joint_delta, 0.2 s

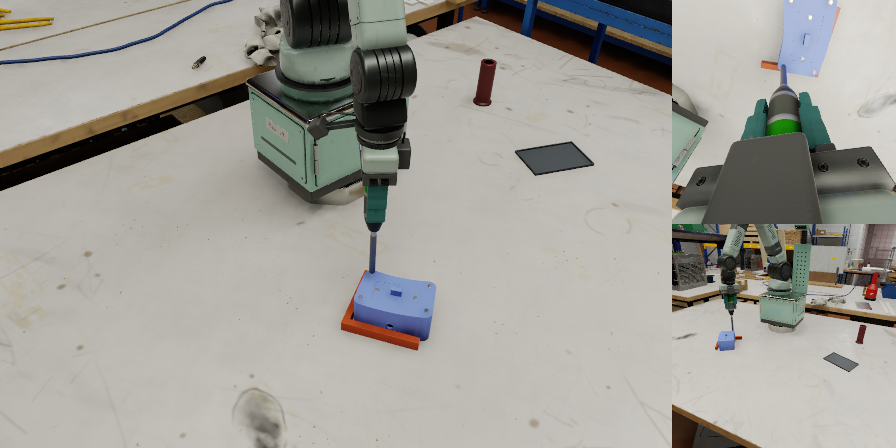R joints 23 22 0 131 -1 27 -75, 322 -168 210, 0 -1 -100, 79 -61 0, 34. Camera 875 -688 816, -59 48 -65, 63 78 0

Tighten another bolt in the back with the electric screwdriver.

R500505500501500495500466
